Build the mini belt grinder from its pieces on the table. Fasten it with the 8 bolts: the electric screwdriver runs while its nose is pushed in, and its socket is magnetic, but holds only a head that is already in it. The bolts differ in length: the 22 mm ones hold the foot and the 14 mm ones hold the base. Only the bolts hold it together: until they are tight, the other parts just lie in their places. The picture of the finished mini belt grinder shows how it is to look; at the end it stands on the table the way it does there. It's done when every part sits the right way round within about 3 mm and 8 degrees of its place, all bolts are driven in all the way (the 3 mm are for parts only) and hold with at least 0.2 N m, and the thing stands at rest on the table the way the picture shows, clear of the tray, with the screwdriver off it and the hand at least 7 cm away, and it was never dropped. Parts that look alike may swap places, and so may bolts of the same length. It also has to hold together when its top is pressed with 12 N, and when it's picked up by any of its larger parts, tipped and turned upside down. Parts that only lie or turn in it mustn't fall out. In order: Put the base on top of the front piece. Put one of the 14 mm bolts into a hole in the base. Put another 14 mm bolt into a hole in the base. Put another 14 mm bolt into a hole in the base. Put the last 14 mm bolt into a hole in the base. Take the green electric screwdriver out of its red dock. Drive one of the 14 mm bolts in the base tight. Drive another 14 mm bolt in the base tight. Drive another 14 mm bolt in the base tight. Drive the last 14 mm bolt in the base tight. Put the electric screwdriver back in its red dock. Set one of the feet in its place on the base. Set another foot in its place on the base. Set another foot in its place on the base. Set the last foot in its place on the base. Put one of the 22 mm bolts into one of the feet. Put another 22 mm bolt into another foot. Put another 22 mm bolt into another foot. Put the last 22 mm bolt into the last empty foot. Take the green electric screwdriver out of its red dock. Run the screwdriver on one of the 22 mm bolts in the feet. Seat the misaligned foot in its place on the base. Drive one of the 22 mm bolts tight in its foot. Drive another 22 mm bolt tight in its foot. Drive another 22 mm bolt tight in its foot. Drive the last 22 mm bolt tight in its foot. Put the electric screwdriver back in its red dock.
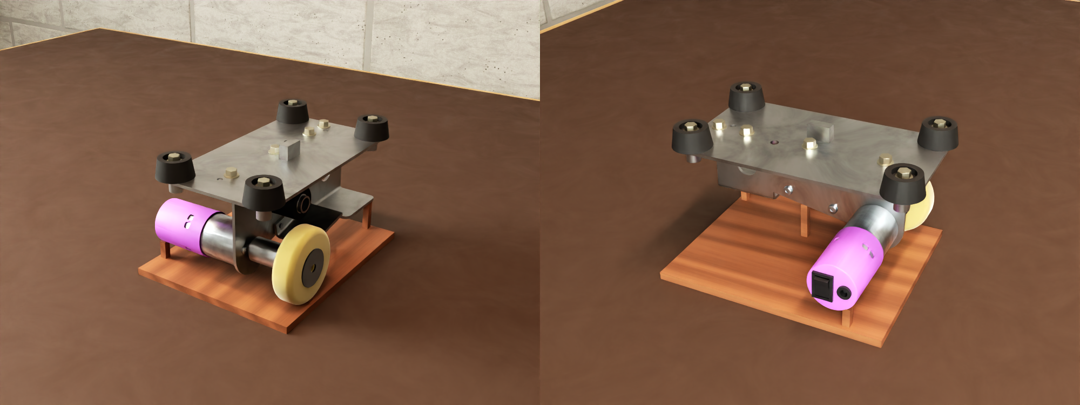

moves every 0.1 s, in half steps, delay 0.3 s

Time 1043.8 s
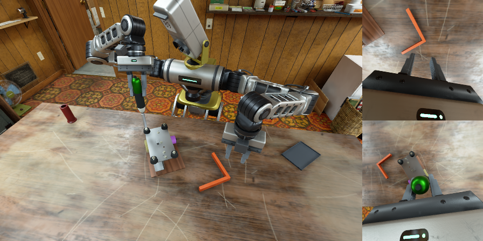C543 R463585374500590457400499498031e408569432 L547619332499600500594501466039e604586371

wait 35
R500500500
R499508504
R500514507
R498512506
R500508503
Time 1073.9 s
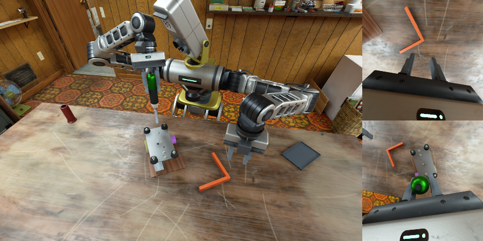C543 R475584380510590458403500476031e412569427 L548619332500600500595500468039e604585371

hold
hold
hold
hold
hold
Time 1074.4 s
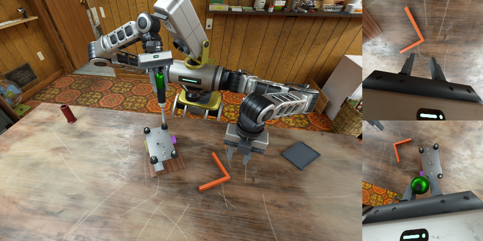C543 R483585381515590460407500464031e414568426 L548619332500600500595500468039e604586371

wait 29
R500502503
R500510503
R498518503498500499500
R499516502
R499506502
R500500500
R500502500
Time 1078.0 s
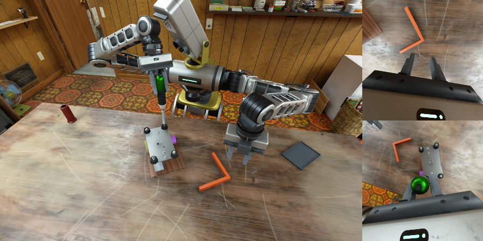C543 R482587382516590459407500464031e413570426 L548619332500600500595500468039e604586371

R499506502
hold
R499504502
R500506500
R500508500
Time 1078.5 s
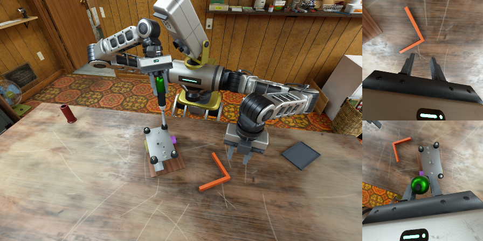C543 R482588382516590459407500464031e412570426 L548619332500600500595500468039e604586371

hold
hold
R500508500
hold
hold
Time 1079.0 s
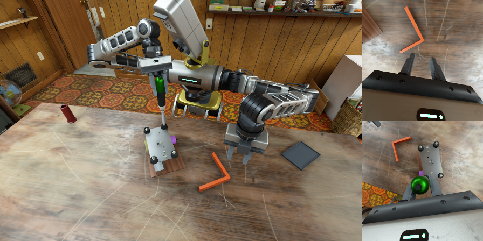C543 R482589382516590459407500464031e412571426 L548619332500600500595500468039e604586371

R501506496
R501508496
hold
hold
hold
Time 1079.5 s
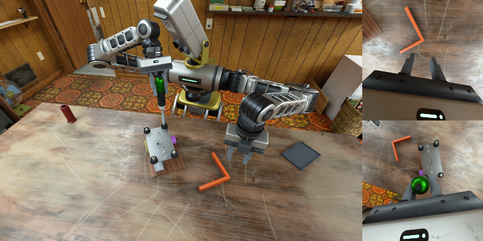C543 R482589383516590460407500464031e412571426 L548619332500600500595500468039e604586371

hold
Re511552454
hold
R500506493
R502498497e496490509
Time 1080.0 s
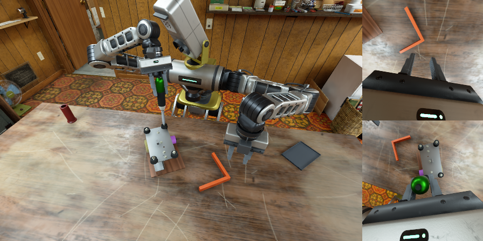C543 R482590383516590460407500464031e412571426 L548619332500600500595500468039e604586371

R502494497
R502492494e498484513
R501490496
R500488500
R500494500
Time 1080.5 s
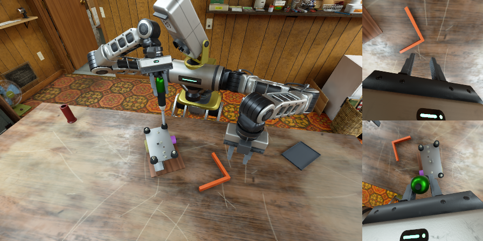C543 R482589382516590460407500464031e413576421 L548619332500600500595500468039e604585371

hold
hold
hold
hold
hold
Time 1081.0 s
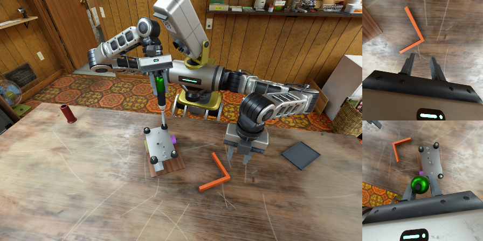C543 R482588382516590459407500464031e413574422 L548619332500600500595500468039e604586371

hold
hold
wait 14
R500502500
R500508500498500499500
R500512500
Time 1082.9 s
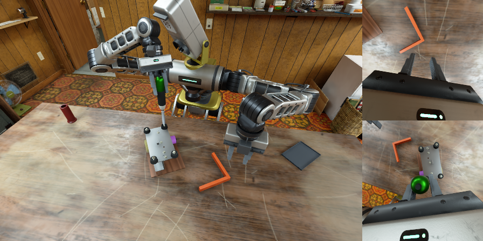C543 R482588382516590459407500464031e413574422 L548619332500600500595500468039e604586371

R500510500
R502506501
R500508500
R500510500
hold
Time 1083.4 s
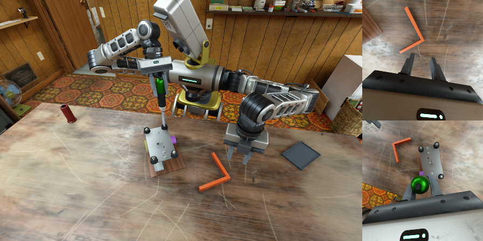C543 R482590382516589458407500464031e412575422 L548619332500600500595500468039e604586371

hold
R499506502
R499508502
R499510502
hold
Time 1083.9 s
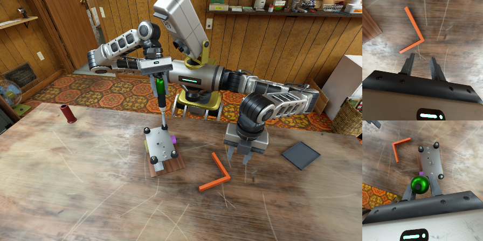C543 R482590382516589458407500464031e412575422 L548619332500600500595500468039e604586371

hold
hold
hold
hold
hold
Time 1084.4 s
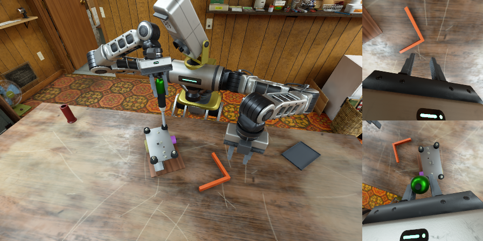C543 R482590382517589457407500464031e412576423 L548619332500600500595500468039e604586371

Re508532471
R498510499
hold
R500508503
R500510503
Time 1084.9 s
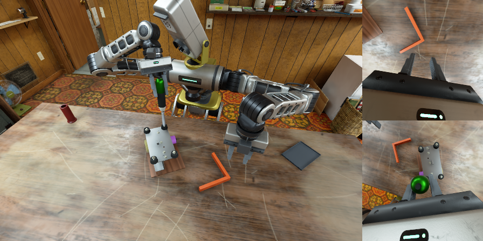C543 R482590382517589457407500464031e412578421 L548619332500600500595500468039e604585371

R500510500
hold
hold
R499510502
hold
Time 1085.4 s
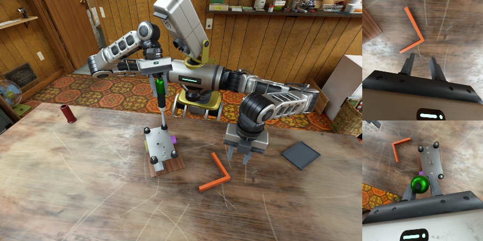C543 R482590382516589457407500464031e413579419 L548619332500600500595500468039e605585371

hold
hold
hold
hold
hold
